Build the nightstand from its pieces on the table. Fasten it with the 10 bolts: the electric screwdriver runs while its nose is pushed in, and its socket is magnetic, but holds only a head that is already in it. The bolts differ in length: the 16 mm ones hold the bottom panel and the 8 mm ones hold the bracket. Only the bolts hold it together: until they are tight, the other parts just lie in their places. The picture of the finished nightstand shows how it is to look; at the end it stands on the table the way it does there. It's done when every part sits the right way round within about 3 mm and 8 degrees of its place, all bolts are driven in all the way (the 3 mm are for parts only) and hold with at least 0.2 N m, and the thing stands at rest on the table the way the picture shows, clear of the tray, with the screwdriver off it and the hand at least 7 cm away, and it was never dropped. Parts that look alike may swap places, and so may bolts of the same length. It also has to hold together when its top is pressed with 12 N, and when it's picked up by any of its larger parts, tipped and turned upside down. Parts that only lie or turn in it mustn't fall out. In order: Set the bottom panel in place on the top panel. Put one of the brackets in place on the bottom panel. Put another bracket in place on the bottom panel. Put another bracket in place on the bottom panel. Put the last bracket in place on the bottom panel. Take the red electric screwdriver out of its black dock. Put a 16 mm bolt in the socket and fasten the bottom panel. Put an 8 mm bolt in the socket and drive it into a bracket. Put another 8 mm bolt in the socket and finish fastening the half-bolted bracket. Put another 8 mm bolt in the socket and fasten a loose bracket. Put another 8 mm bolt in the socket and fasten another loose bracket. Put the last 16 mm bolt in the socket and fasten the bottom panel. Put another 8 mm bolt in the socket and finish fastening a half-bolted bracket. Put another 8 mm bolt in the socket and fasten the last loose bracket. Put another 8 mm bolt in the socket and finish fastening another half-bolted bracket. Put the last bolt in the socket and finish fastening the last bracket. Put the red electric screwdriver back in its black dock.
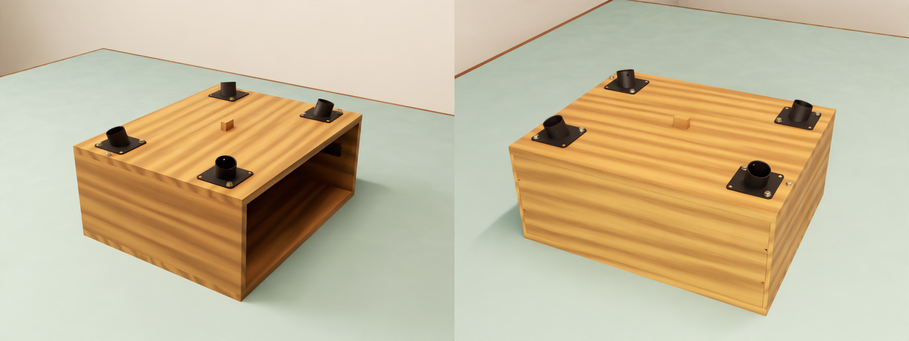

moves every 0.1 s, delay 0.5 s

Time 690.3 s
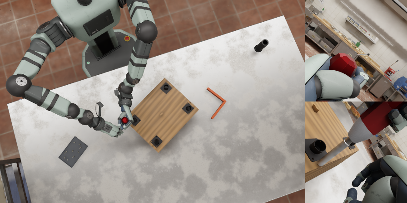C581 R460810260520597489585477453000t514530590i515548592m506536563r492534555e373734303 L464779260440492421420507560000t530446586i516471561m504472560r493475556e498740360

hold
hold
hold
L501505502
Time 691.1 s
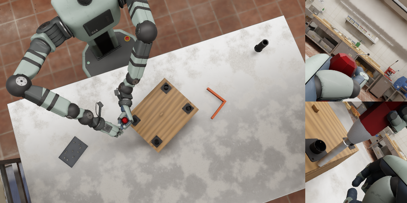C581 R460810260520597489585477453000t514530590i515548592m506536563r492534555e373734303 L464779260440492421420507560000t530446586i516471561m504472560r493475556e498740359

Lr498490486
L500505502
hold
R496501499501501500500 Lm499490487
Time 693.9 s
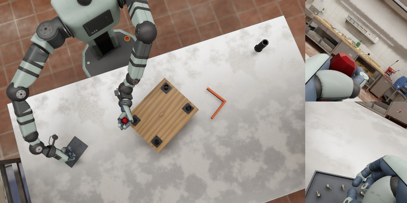C581 R394843233540587527553502415000t514530590i515548592m506536563r492534555e355766303 L464780260440492420420507560000t531446586i516471561m504472560r493475556e498741359

Lm501490488
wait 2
L500503502m500490488
L501500502
L501495502
L500487502i502491484r498490486
L500480502
R500497503500500500500 L500474503
L500479504
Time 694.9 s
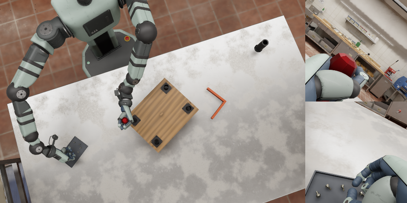C581 R394843233540587527553502415000t514530590i515548592m506536563r492534555e355766303 L464780260440492421420507560000t531446586i516471561m505472560r493475556e498741359

L500485502m500490488
L501491501r499490487
hold
Lr500490487
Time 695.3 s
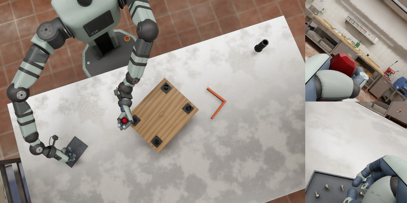C581 R394843232540587527553502415000t514530590i515548592m506536563r492534555e355766303 L464775259440492421420507560000t530446586i516471561m505472560r492475556e499738361

hold
hold
hold
hold
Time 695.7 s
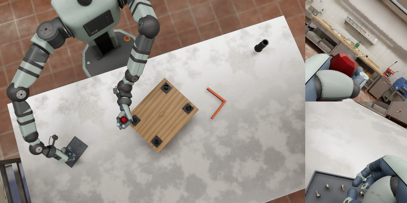C581 R394843233540587528553502415000t514530590i515548592m506536563r492534555e355766303 L464769260440492421420507560000t530446586i516471561m505472560r492475556e500735363

hold
hold
hold
hold
Lm499490488
hold
hold
hold
hold
Lm500490488
hold
hold
hold
Lm501490489
hold
hold
hold
Lm500490488r499490486
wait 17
Lm499490488
hold
hold
Lm500490488
hold
hold
hold
hold
hold
hold
hold
Lm501490488
hold
hold
Li501491484
hold
hold
hold
Lm500490488
hold
hold
hold
hold
hold
hold
hold
hold
Li502491484
hold
hold
Lm499490488
hold
hold
hold
hold
Lm500490488
hold
hold
Lm501490488
hold
hold
hold
hold
hold
hold
hold
hold
hold
hold
hold
Lm500490487r500490487
hold
hold
hold
hold
hold
Lm499490488
hold
hold
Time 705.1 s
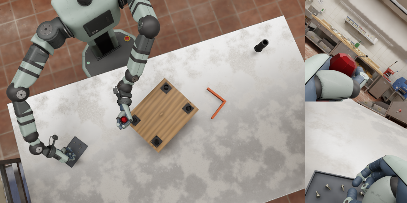C581 R394843233540587528553502415000t514530590i515548592m506536563r492534555e355766303 L464769260440492421420507560000t530446586i516471561m504472560r493475556e500735363

Lm500490488
R502499504 Lr499490486
R505502506500502500500
R510506509500504500500
R515510512500505500500
R515511513500505500500
R511511509500504500500
R506509505
R502506503
R500502502
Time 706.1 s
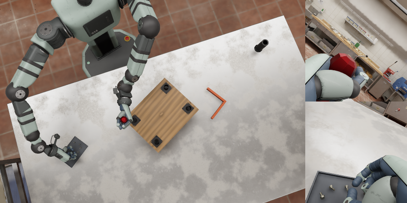C581 R396845234541587527551502414000t514530590i515548592m506536563r492534555e354765304 L464769260440492421420507560000t530446586i516471561m504472560r493475556e500735363

R500501501 Lm501490488
hold
hold
hold
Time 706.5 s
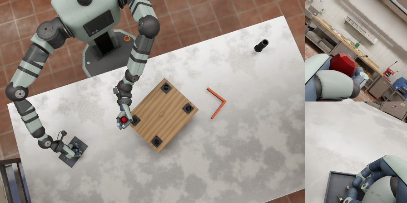C581 R401850237542587525546503411000t514530590i515548592m506536563r492534555e354766304 L464769260440492421420507560000t530446586i516471561m504472560r493475556e500735363

hold
hold
hold
Lr499490487
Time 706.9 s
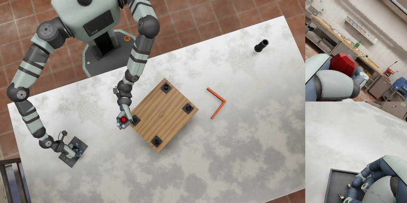C581 R401851237542587525546503411000t514530590i515548591m506536563r492534555e354767303 L464769260440492421420507560000t530446586i516471561m505472560r493475556e500735363

Lm500490488
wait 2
Ri500501501
hold
Rt500503500i500497500
Rt500504500i500495500
Lm499490489
Rt500504501i500496500
Rt500499500i500499500
Rt501502498i501497498m500500499r500500499
Rm500500497r500500497
Rt501503498i501496498 Lm500490488
Rm500500497
Ri500497499m500500497r500500498
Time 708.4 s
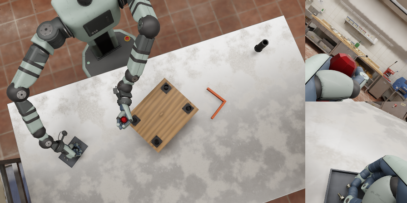C581 R401851237542587525546503411000t514533591i516544592m506536562r492534555e354767303 L464769260440492421420507560000t530446586i516471561m504472560r493475556e500735363

Rr500500498
Rm500500498 Lm501490488
Rm500501498r500501498
Lr499490486
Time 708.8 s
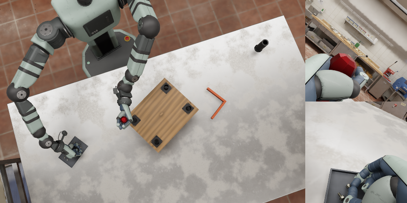C581 R401851237542587525546503411000t515533590i516544592m506536560r492534553e354767303 L464769260440492421420507560000t530446586i516471561m504472560r493475556e500735363

hold
hold
Rt500502499i500498499
Rt500501500i500499500
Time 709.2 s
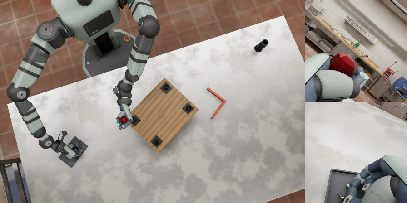C581 R401851237542587525546503411000t515533590i516544592m506536557r492534551e354767303 L464769260440492421420507560000t530446586i516471561m504472560r493475556e500735363

Rt500499500i500501500
Lm500490488
Rt500498500i500502500
Rt500498500
Rt500497500i499503500
Ri499503500
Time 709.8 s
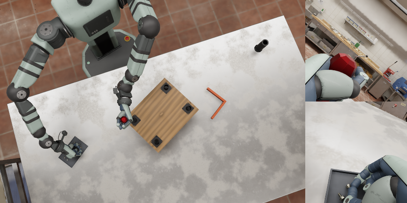C581 R401851237542587525546503411000t515533590i516544592m506537556r492535549e354767303 L464769260440492421420507560000t530446586i516471561m505472560r492475556e500735363

Ri499503500
Ri499503501
hold
Rt500501500
hold
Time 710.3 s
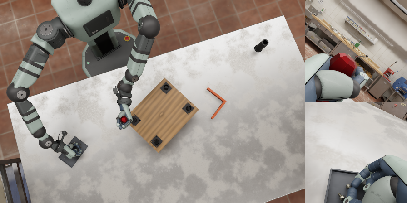C581 R401851237542587525546503411000t515531590i516545592m506537556r492535549e354767303 L464769260440492421420507560000t530446586i516471561m505472560r492475556e500735363

Rt500502500
Rt500501500
Ri500500501 Lm499490488
hold
hold
Lm500490488
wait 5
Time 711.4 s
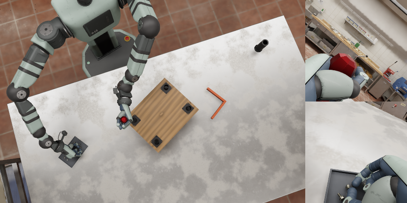C581 R401851237542587525546503411000t515531590i515548592m506537556r492535549e354767303 L464769260440492421420507560000t530446586i516471561m504472560r492475556e500735363

R501499503i500499500
R501499504
Lm501490488
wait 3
Ri500501500
Lm500490488
hold
hold
R500499501i499500501
hold
hold
Ri499501501
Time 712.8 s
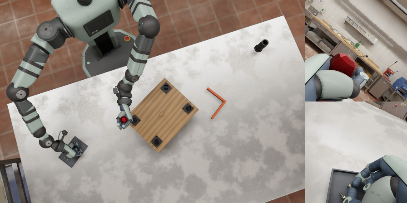C581 R401851238542587525546503411000t515531590i516547592m506537556r492535549e354767304 L464769260440492421420507560000t530446586i516471561m505472560r492475556e500735363

hold
R499500502
hold
hold
Ri499502501
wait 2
Lm499490488
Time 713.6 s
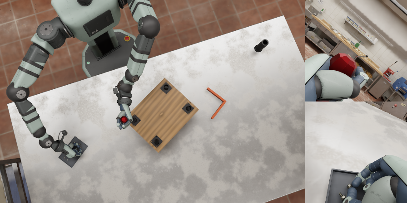C581 R401851238542587524546502411000t515531590i515547592m506537556r492535549e354767303 L464769260440492421420507560000t530446586i516471561m505472560r492475556e500735363

hold
hold
Lm500490488r500490487
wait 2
Rt500502500i500498500m500499507r500499506
Rt500505500i501495499
hold
Rt500504500
Rt500500499i500499499
Rt500502498i501497498m500500498r500500498
Rm500500497 Lm501490488
Ri500497499r500500497 Lr499490486
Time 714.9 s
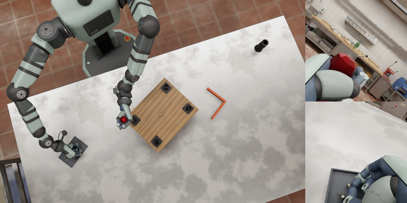C581 R401851238542587524546502411000t515533590i516544591m506536562r492534554e354767303 L464769260440492421420507560000t530446586i516471561m504472560r493475556e500735363

Rm500500497
Rm500500497r500500498
Rr500500498
Rm500500498
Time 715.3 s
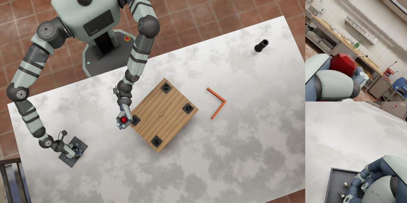C581 R400852238542587525546503411000t515533590i516544591m506536562r492534555e354767303 L464769260440492421420507560000t530446586i516471561m504472560r493475556e500735363

Rm500501498r500501498 Lm500490488
hold
hold
hold
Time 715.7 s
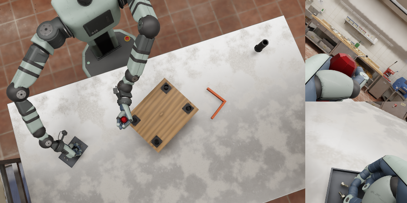C581 R401852238542587525546503411000t515534590i516543591m506536558r492534552e354767303 L464769260440492421420507560000t530446586i516471561m505472560r493475556e500735363

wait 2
Rt500501500i500501500m500500502r500500502
Rt499497500i499505500m500499503r500499504
Rt499496501i499506501m500500503r500499505
Ri499506501r500499504
Rt500496501i499505501m499500502 Lm499490488
Ri499505501
R501499502t500497501m500500502
R501498502t500497501m500500502
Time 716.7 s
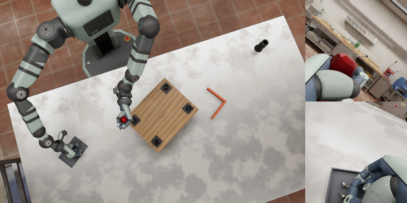C581 R401852238542587525546503411000t515534590i516544591m506537557r492535551e354767304 L464769260440492421420507560000t530446586i516471561m505472560r493475556e500735363

R500496502
R499494501t500501500i500499501m500500502 Lm500490488
R496489498t500503499i500498499m500500501
R492486496t500505498i501497498m500500498r500500498 L500498502
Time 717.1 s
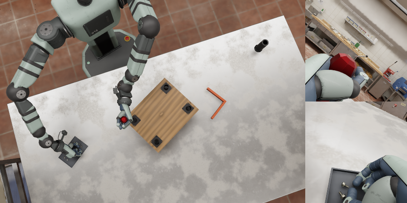C581 R401851238542587525546503411000t515530590i515549591m505537560r492534555e354767304 L464769260440492421420507560000t530446586i516471561m504472560r493475556e500735363

R487484494i500497498
R486485492i500498499m500500497r500500497 Lm501490488
R488488494i500499500m500500497
R492491496t500501500r500500498 Lr499490486
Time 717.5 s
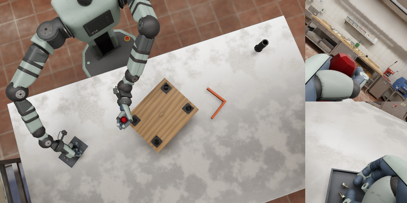C581 R400851238542587525546503411004t515528591i515552592m505537562r492534555e353766304 L464769260440492421420507560000t530446586i516471561m504472560r493475556e500735363

R496495499i500499500m500500497r500500498
Rt500501500r500501498
R500498502t500497501i500501501m500500501r500500501
Rt500498501i500501501m500498504r500500505
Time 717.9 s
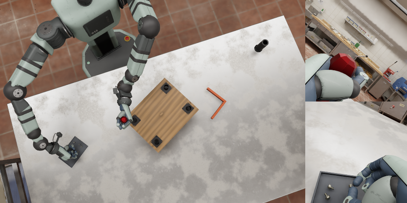C581 R396845235542587525546503411000t515532589i515548590m505537560r492534553e352764304 L464769260440492421420507560000t530446586i516471561m504472560r493475556e500735363

Ri500501501
Rm500499503
Rm500501503 Lm500490488
hold
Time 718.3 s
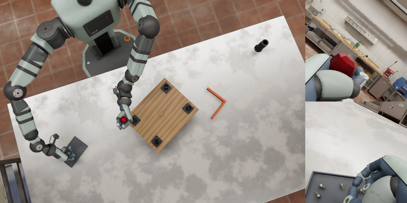C581 R393843233542587525546503411000t515533589i516548590m505537557r492534551e352764304 L464769260440492421420507560000t530446586i516471561m505472560r493475556e500735363

Rm500501501
hold
hold
hold
hold
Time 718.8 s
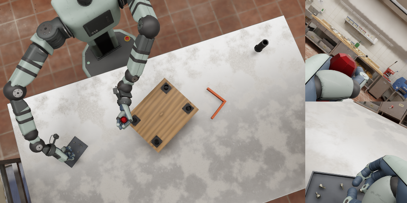C581 R393843233542587525546503411000t515531590i516549591m505535561r492534555e352764304 L464769260440492421420507560000t530446586i516471561m505472560r493475556e500735363

hold
Lm499490488
hold
hold
hold
hold
hold
Lm500490488
hold
hold
Lm501490487
hold
hold
Lm500490488r499490487
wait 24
Lm500490489
hold
hold
hold
hold
hold
hold
hold
hold
hold
Lm500490488
Li501492484
hold
hold
hold
hold
hold
R500498502500502500500
R499498502500504500500
R498498503499507500500
R498498503499510500500 Lr500490486
R497498503500513500500
R496498503500516500500e488499508
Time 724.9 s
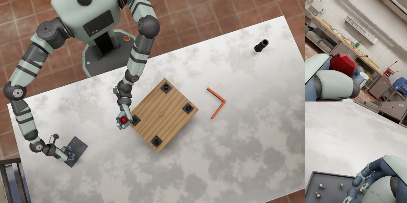C581 R393843233542587525546503411000t515531590i516549591m505536562r492534555e352764304 L464769260440492421420507560000t530446586i516471561m505472560r492475556e500735363

R496498503500517500500 Le497500498
R496498503500517501500e489501508
R497498502500517501500
R496499503500517500500
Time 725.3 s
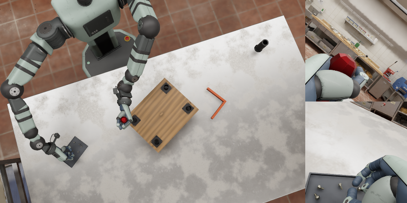C581 R393843233545587520537502407000t515531590i516549591m505536562r492534555e349762306 L464769260440492421420507560000t530446586i516471561m505472560r493475556e500735363

R497497502499514500500
R497499503500512500500 Li502492484
R498499502500509500500
R499499502500506500500
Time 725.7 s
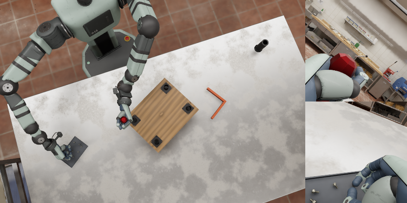C581 R391843233548587509514502401000t515531590i516549591m505536562r492534556e344761310 L464769260440491421420507560000t530446586i516471561m505472560r493475556e500734363

Lr499490487
hold
hold
hold
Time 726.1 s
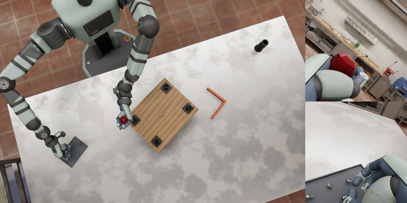C581 R389843233549587498492503400000t515531590i516549591m505536562r492534556e340762313 L464769260440492421420507560000t530446586i516471561m505472560r493475556e500735363

hold
hold
hold
hold
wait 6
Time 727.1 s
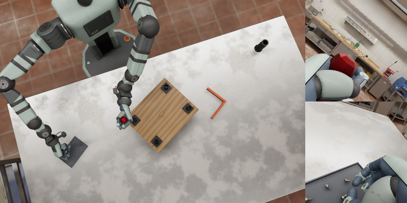C581 R389843233548587496487503401000t515531590i516549591m505536562r492534556e340762313 L464769260440492421420507560000t530446586i516471561m505472560r493475556e500735363

hold
hold
hold
Lr499490486
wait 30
R503500502500501500500 Li501492484
R506502501500503500500
R512505501500505500500
R516507500499507500500
R516509500499507500500
R514510500500505500500 Lm500490487
R509509501500503500500 Lr499490487
R504507501
R500504501500501500500
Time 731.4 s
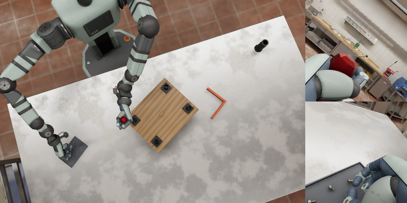C581 R392845233548587494482503402000t515531590i516549591m505536562r492534556e342762311 L464769260440492421420507560000t530446586i516471561m505472560r493475556e500735363

R500502501 Lm500490488
R500501502
hold
R500499502
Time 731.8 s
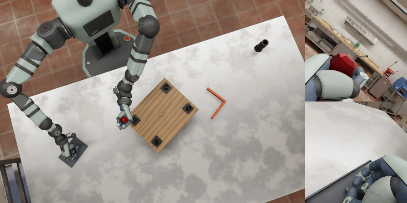C581 R397849232548587490475503403000t515531590i516549591m505536562r492534556e349762307 L464769260440492421420507560000t530446586i516471561m505472560r493475556e500735363

hold
hold
hold
hold
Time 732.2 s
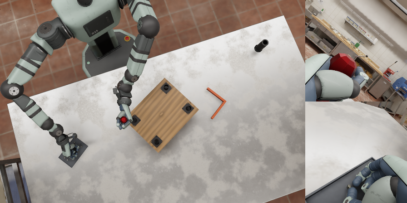C581 R398851232548587490474503403000t515531590i516549591m505536562r492534556e350763306 L464769260440492421420507560000t530446586i516471561m505472560r492475556e500735363

hold
hold
hold
Li502492484
hold
hold
hold
R500499501
R500500501
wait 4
Ri499500501
hold
hold
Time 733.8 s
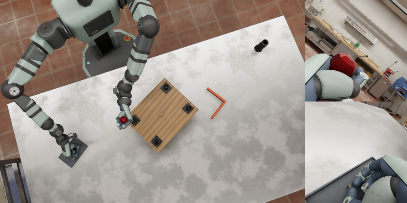C581 R398851232548587490474503403000t515531590i516548591m505536562r492534556e350763306 L464769260440492421420507560000t530446586i516471561m505472560r492475556e500735363

hold
Lm500490489
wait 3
Rt500503500i501496500
Rt500504500
Ri501495500
Rt500504500i500497500
Rt500500499i500499500
Rt500502498i500497498m500500498r500500498
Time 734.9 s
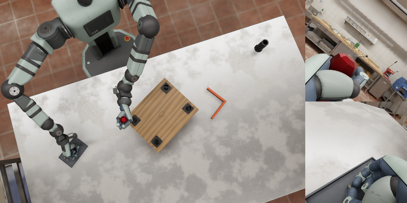C581 R398851232548587490474503403000t515531590i515548592m505536562r492534556e350763306 L464769260440492421420507560000t530446586i516471561m505472560r492475556e500735363

Rm500500497
Rt500503498r500500497
Rt500503499m500500497
Rm500500497r500500498 Lm501490488
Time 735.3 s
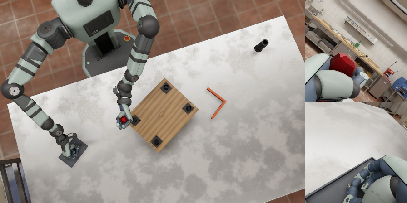C581 R398851232548587490474503403000t515534591i516545592m505536562r492534556e350763306 L464769260440492421420507560000t530446586i516471561m505472560r492475556e500735363

Rr500500498
Rr500500498
Rm500501499r500501498 Lm500490488
hold
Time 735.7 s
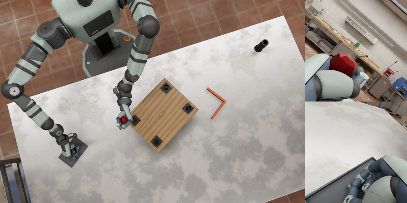C581 R398851232548587490474503403000t515533590i516544591m506536559r492534553e350763306 L464769260440492421420507560000t530446586i516471561m505472560r492475556e500735363

hold
Lr500490486
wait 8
Lr499490486
hold
Lm499490488
hold
hold
Lm500490488
hold
hold
hold
hold
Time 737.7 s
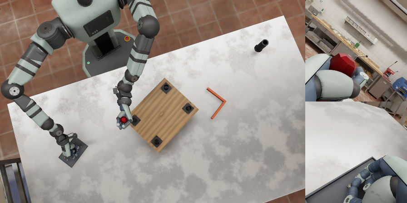C581 R398851232548587490474503403000t515533590i516544591m506537556r492535550e350763306 L464769260440492421420507560000t530446586i516471561m504472560r493475556e500735363

Li501491484
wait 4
Lm501490488
L502500501501499503500
R500499502 L504502500501499507500r499490487
R500497502 L508505497501498512500
R500495502 L511507495502497518500m500490488
R501491501 L515510494503496525500
R502486502 L517512493503495530500
R505481505 L518514492503494533500
R509477507499499499500 L518514491504494534500
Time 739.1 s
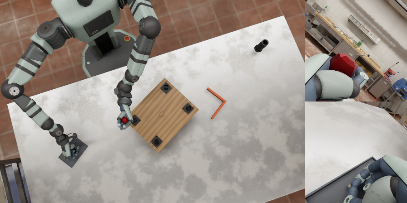C581 R398851232548587490474503403000t515533590i516544591m506537556r492535550e350763306 L465770259441488420419501559000t530446586i516471561m505472560r493475556e501736363

R515475511 L517513491504495533500
R519473514500498499500 L517513492503495533500i502492484
R522472516501498498500 L516513492503495532500
R524472517500498498500 L515511492504495531500
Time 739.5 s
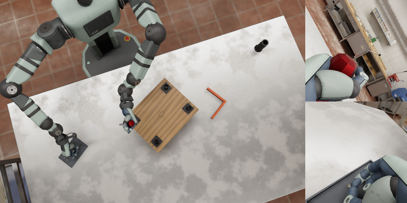C581 R398848233548587490474503403000t515533590i516544592m506537556r492535550e349762307 L472774255455471416422467553000t530446586i516471561m505472560r493475556e507747361

R525472517500498498500 L508509494503496526500
R526472518500498498500 L501508496502496520500
R526472518500498498500 L495505498502498513500
R526473518500498498500 L493503499501499508500
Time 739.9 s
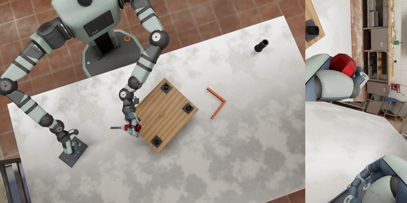C581 R405837237549587491476503403000t515533590i516544592m506537556r492535550e345758309 L480780250480459411444430545000t530446586i516471561m505472560r493475556e511761361

R526473518501498498500 L493501500
R527472518501498498500e511488496 L494499501
R526473517500498498500
R525474517500498498500 Lm499490488
